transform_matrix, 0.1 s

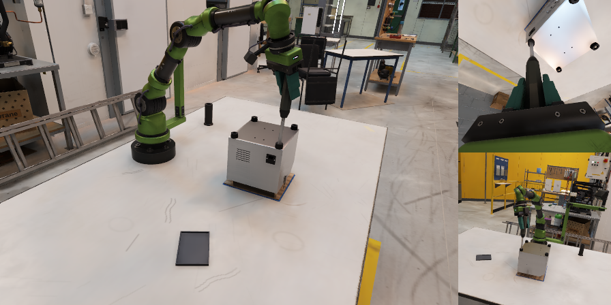R 519 -21 347, 19 30 -94, -84 54 0, 33. Camera 752 -830 563, -40 80 -45, 88 47 5
matrix: -0.505 -0.842 0.188 0.519 -0.788 0.539 0.299 -0.021 -0.353 0.003 -0.935 0.347; gripper: 0.033

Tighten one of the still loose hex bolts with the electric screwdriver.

matrix: -0.506 -0.842 0.186 0.519 -0.788 0.539 0.297 -0.021 -0.350 0.004 -0.937 0.343; gripper: 0.000
